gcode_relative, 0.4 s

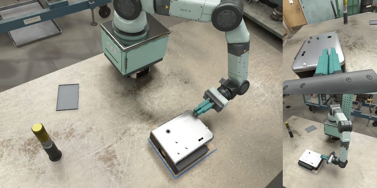R 444 19 107, -3 -98 -18, -100 3 0, 6. Camera 662 -489 829, -46 40 -80, 57 82 8

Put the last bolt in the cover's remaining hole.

G91 G1 X-0.1 Y0.1 Z-1.2 A-1.0 B1.2 C0.5 S0.0
